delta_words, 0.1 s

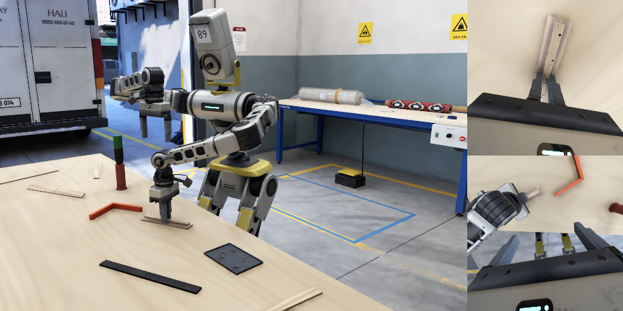R -275 262 1345, 0 100 -1, -80 0 61, 110. L -236 527 1241, 0 100 0, -41 0 -91, 13. Base. Camera 1306, 0 24 97, 100 1 0

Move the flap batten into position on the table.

R right 0 L open 21
